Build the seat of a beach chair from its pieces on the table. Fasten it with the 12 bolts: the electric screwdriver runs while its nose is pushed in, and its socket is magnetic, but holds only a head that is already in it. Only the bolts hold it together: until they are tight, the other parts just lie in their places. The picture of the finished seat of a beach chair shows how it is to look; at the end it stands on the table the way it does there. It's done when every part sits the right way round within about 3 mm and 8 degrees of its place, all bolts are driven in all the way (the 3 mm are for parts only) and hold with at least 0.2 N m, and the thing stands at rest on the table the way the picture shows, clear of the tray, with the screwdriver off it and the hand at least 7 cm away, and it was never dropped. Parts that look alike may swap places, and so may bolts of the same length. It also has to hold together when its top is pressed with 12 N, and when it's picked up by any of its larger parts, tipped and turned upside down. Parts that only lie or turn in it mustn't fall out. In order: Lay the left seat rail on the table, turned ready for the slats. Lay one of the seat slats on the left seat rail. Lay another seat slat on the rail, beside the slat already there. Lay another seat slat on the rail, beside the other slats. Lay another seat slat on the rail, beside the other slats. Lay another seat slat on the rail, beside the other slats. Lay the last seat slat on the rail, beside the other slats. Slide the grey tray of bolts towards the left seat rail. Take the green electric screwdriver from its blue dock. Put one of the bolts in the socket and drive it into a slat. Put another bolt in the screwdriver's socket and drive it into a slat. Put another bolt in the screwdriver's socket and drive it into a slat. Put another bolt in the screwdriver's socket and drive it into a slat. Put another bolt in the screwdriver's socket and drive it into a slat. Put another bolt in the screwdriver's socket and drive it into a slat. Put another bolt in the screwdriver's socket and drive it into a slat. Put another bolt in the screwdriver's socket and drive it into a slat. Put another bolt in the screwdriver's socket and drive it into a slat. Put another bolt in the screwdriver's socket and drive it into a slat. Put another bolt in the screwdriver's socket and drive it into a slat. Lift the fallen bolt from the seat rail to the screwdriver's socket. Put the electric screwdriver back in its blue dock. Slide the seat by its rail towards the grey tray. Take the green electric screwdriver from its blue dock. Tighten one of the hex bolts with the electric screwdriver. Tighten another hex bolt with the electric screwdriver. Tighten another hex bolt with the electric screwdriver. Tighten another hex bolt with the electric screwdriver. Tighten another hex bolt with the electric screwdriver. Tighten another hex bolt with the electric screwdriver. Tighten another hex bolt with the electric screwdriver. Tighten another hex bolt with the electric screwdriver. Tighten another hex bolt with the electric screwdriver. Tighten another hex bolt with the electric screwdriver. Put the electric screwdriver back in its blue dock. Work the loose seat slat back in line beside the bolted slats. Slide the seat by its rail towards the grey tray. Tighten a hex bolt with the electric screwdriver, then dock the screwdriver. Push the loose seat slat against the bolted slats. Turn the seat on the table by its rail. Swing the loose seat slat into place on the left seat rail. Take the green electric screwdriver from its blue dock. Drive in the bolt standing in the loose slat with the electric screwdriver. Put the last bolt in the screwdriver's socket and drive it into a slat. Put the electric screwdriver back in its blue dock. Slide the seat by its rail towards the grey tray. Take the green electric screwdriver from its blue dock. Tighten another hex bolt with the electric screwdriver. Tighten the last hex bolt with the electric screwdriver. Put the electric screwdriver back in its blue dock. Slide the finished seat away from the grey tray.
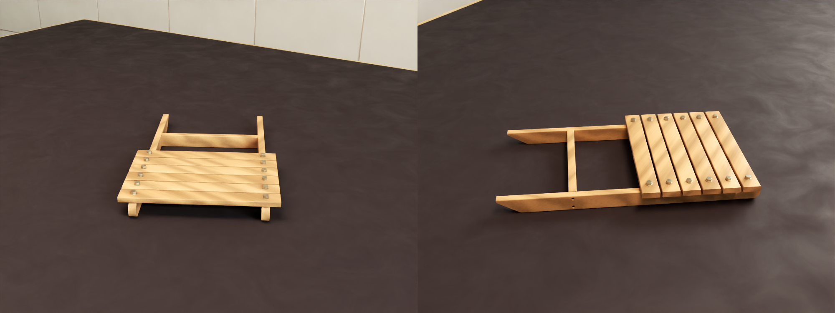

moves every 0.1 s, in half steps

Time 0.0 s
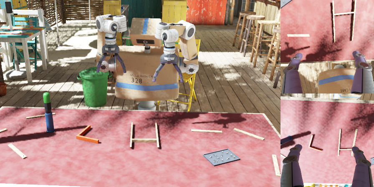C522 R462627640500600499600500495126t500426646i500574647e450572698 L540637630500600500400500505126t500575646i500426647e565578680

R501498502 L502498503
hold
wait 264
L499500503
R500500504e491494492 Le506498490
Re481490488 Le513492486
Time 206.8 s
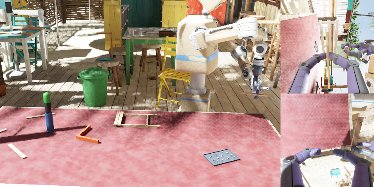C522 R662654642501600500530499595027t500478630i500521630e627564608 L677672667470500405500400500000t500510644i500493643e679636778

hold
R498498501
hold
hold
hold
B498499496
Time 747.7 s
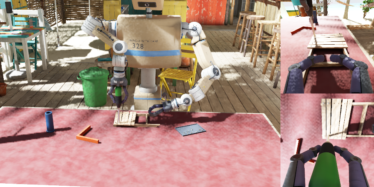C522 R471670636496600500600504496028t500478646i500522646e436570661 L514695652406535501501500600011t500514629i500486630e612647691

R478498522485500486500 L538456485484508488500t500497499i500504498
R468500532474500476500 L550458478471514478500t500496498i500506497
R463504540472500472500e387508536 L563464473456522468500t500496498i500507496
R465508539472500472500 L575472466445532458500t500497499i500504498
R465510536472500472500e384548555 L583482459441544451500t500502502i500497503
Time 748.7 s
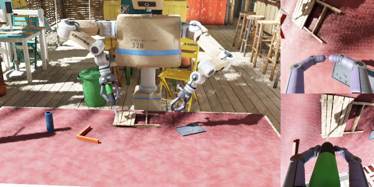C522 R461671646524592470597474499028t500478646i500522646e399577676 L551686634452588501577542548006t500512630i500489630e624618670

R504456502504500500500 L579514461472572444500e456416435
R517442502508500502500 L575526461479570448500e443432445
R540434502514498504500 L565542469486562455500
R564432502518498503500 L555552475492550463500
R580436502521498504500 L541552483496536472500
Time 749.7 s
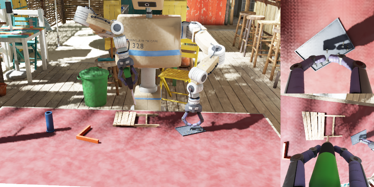C522 R489646647521598495598479495028t500478646i500522646e426558667 L574704623500600500598500481006t500511630i500489630e608608657

R537476504
R525482504503500501500
hold
hold
R497496502499500498500
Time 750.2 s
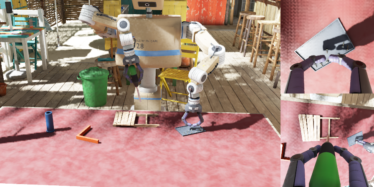C522 R495643648520598499598480495028t500478646i500522646e432556666 L574704623500600500598500481006t500511630i500489630e608608657

hold
hold
R499496503
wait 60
Ri500461480
hold
hold
hold
hold
hold
hold
hold
hold
hold
hold
hold
hold
hold
hold
hold
hold
hold
hold
hold
hold
hold
hold
hold
hold
hold
hold
hold
hold
L499500503
L498510504
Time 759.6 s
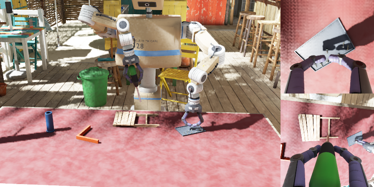C522 R494643648521598498598479495028t500478646i500522646e431557666 L574704623500600500598500481006t500511630i500489630e608608657

L499520505
L499522505
L498516504
hold
L498500504
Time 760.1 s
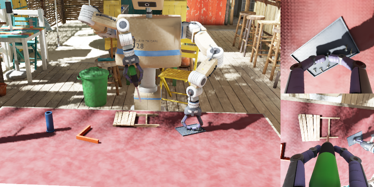C522 R494643647521598498598479495028t500478646i500522646e431557666 L574709623500600500598500481006t500511630i500489630e606611658

hold
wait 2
L502500503
L502502503
L502504503
hold
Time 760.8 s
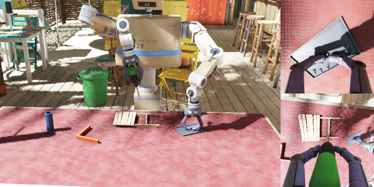C522 R494643648521598498598479495028t500478646i500522646e431557666 L574710624500600500598500481006t500511630i500489630e606612658

L499502503
L499502503
hold
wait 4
Lt500495500i500505500
hold
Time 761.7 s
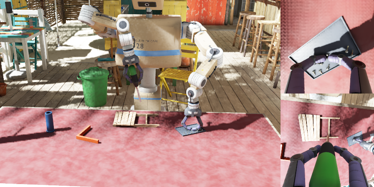C522 R494643648521598498598479495028t500478646i500522646e431557666 L574711624500600500598500481001t500509630i500491630e605612658

hold
Lt500501500
Lt500499498i500504497
L501500502t500498498i500505497
Li500504498
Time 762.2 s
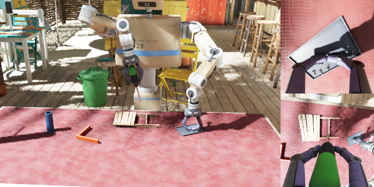C522 R494643648521598498598479495028t500478646i500522646e431557666 L574711623500600500598500481000t500508629i500493630e605612658

Lt500497499
Lt500496499i500505498
Lt500496498i500506497
Lt500495498i500507497
Li500508496
Lt500495497i500509495
L499498503t500494497
L498482504t500494496i500510494
L493458504500498500500t500493496i500511493
L485442506501490506500i500512493
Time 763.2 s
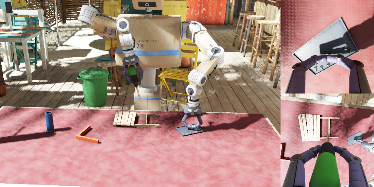C522 R494643647521598498598479495028t500478646i500522646e431557666 L573706624499600500598500482000t500507629i500493630e607611658

L473436509503480517500t500493495i500513492
L458432515505464529500t500492495
L442428520510448541500i500514490
L431436528519436549500t500491494i500515490
L421450534529430557500i500515489
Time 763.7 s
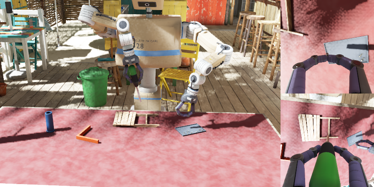C522 R494643648521598498598479495028t500478646i500522646e431557666 L559689628467595502592531525000t500507629i500494630e618608662

L414468538538428561500t500490493i500516489
L409480539545430562500
L409488539555434563500
L408492537562438563500
L406496538566446561500
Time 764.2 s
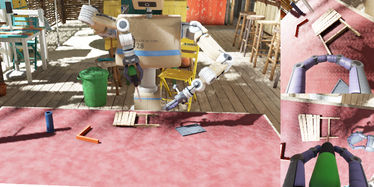C522 R495643648521598498598479495028t500478646i500522646e431557666 L535684637422562505536539585000t500506629i500494630e624624674

L406500541565456557500
L406504538561466550500t500491494
L406506534553476543500t500494496i500512493
L414506527540484533500t500496497i500508495
L429506518523490519500t500498499i500504497e451530503
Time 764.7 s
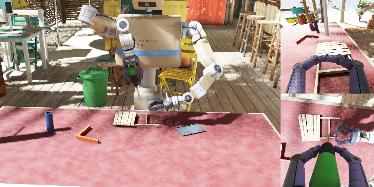C522 R494643648521598498598479495028t500478646i500522646e431557666 L513685645404528505507505600000t500507629i500494630e612641683

L446506510512496509500
L459508505504498502500
L474504503t500497498i500505496
Li500506496
Lt500496498i500507496
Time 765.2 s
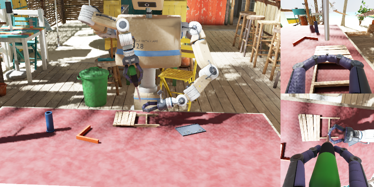C522 R494643648521598498598479495028t500478646i500522646e431557666 L504687646403524505505500600000t500507629i500494630e605644682

Lt500496497i500508495
Lt500495497
Li500509494
Lt500494496i500510493
Li500511493
hold
Lt500493495i500512492
R499496503 Li500513491
Lt500492495
Lt500493496i500511493
Lt500496498i500507496
Lt500498499i500505497
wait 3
R499496503
R503508501
R506520499
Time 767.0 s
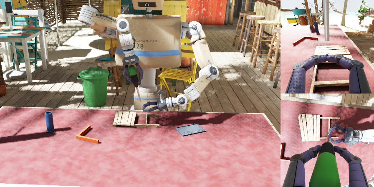C522 R495644647521598498598479495028t500478646i500522646e431557666 L504687646403524504505500600000t500506630i500494630e605644682

R506524499
R505520501
R502512503e507506496
L499496503
hold
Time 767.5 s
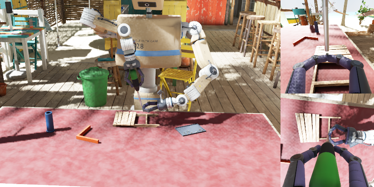C522 R496649647521598498598479495028t500478646i500522646e433560664 L504687646403524504505500600000t500506629i500494630e605644682

hold
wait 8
R501498502
R501502502
R502502503
R502502503
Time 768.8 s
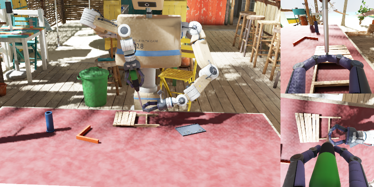C522 R496650647521598498598479495028t500478646i500522646e434561664 L504686646403524504505500600000t500506629i500494630e605644682

R502502503
R501502502
R501502502i500461479
hold
R501502502
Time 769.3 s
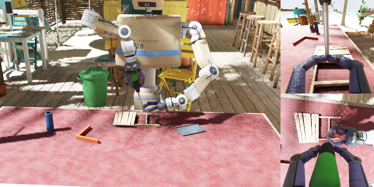C522 R497651647521598498598479495028t500478646i500522646e434562664 L504687646403524504505500600000t500506629i500494630e605644682

R501502502
R501504502
hold
R500502504
R500502504
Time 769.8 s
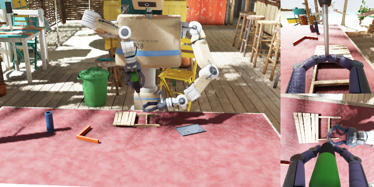C522 R497652647521598498598479495028t500478646i500522646e434562663 L504687646403524504505500600000t500507630i500494630e605644682

hold
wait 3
R499498503
R499496503
R499494503
R499494503 L499496503
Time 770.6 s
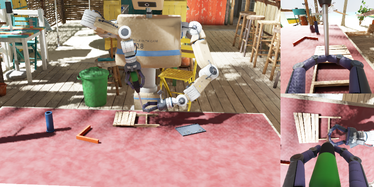C522 R497652647521598498598479495028t500478646i500522646e434562663 L504687646403524505505500600000t500507630i500494630e605644682

hold
L499498503
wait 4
R499496503 Lt500498499i500504497
R499494503 Lt500499500i500501499
R499492503 Lt500501500i500499500
R499492503 Lt500504500i500497500
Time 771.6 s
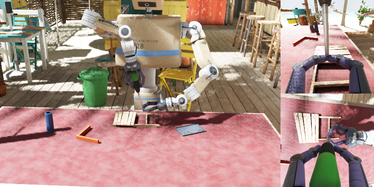C522 R497652647520598498598479495028t500478646i500522646e434562663 L504686646403524505505500600000t500507630i500493630e605644682

R496492505 Lt500506500i500495500
R479488512499500503500 Lt500507500i500493500
R461486525500500507500 L503498501
R449494548501500513500 L517494502499500498500
R444506567501500518500e492484509 L534494503500500496500
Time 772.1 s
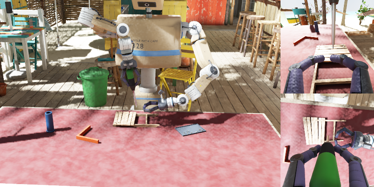C522 R488651654514599498599486495028t500478646i500522646e431560665 L506686646403525504505500600011t500514630i500486630e606643682

R445516576501500522500 L540510514499498491500
R449524576501500522500 L535528521500498488500
R459532565502500520500 L523538524498498489500
R471538549502500515500 L509538520499498491500
R484536528 L501532518
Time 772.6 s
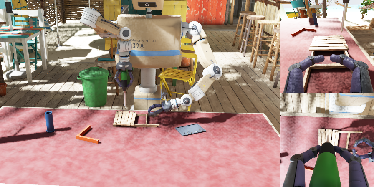C522 R478659669498600499600502495028t500478646i500522646e434560664 L513695650406533502503500600012t500514630i500486630e612644686

R494530513501500506500e519520489 L499522514
R499516505 L499510510501500497500
hold
hold
hold
L498496501
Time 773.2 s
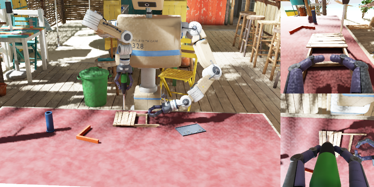C522 R477663670496600499600504495028t500478646i500522646e437563663 L513697651406534503503500600012t500514630i500486630e611645687

hold
hold
hold
hold
hold
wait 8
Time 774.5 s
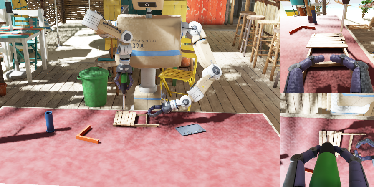C522 R477663670496600499600504495028t500478646i500522646e437563663 L513697651406534503503500600012t500514630i500486630e611645687

hold
hold
hold
hold
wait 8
R499498503
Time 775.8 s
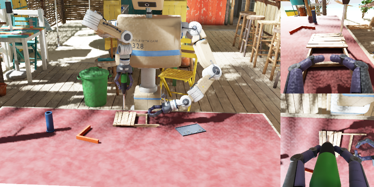C522 R477663670496600499600504495028t500478646i500522646e437563663 L513697651406534503503500600012t500514630i500486630e611645687

R501506506
R503512505
R503510505
R499506503
R499502503
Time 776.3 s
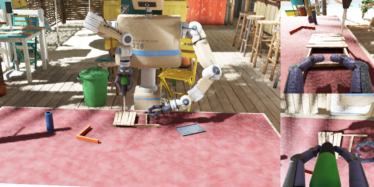C522 R478666670496600499600504495028t500478646i500522646e438565662 L513697651406534503503500600012t500514630i500486630e611645687

hold
hold
hold
hold
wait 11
R499498503
